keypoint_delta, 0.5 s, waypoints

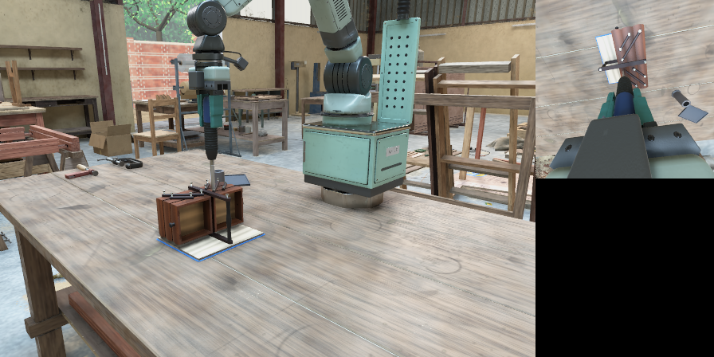R -134 106 919, 0 100 -1, -72 0 70, 31. Camera 389, 0 26 97, 100 1 0

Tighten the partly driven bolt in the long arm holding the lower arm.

R500489520478500521522500478
